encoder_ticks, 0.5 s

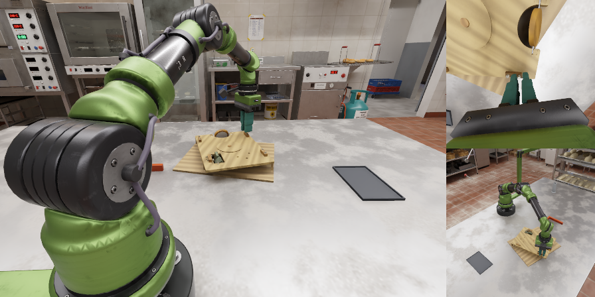R joints 18 60 -11 49 -15 85 12, 539 -228 60, 0 -1 -100, 89 45 -1, 11. Camera -174 -122 314, 90 -2 -43, -3 -100 -1
2253,2729,1919,2604,1878,3016,2183,11

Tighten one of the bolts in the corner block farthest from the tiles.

2290,2730,2016,2595,1794,3018,1705,11
